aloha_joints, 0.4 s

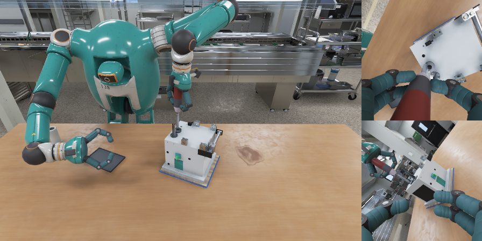R joints 65 17 -33 49 -53 74 -130, 527 91 159, -22 97 -7, 61 8 -79, 34, tips 0 -26 130, 12 25 131, -12 25 131. L joints 131 87 -117 110 -62 78 71, 406 314 253, -13 -6 -99, 83 54 -14, 21, tips 0 19 128, 12 -16 130, -12 -21 129. Torso joints 460. Base. Camera 1057 323 607, -84 0 -54, 0 100 0
[2.279, 1.523, -2.041, 1.919, -1.076, 1.369, 1.237, 0.16, 0.000, 0.019, 0.128, 0.012, -0.016, 0.130, -0.012, -0.021, 0.129, 1.127, 0.303, -0.569, 0.853, -0.933, 1.300, -2.267, 0.27, 0.000, -0.026, 0.130, 0.012, 0.025, 0.131, -0.012, 0.025, 0.131, 0.460, 0.000, 0.000, 0.000]

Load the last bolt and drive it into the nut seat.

[2.276, 1.521, -2.044, 1.927, -1.089, 1.360, 1.238, 0.05, 0.000, 0.008, 0.123, 0.012, -0.006, 0.124, -0.012, -0.010, 0.124, 1.129, 0.302, -0.569, 0.851, -0.933, 1.300, -2.267, 0.26, 0.000, -0.026, 0.130, 0.012, 0.025, 0.131, -0.012, 0.025, 0.131, 0.459, 0.000, 0.000, 0.000]
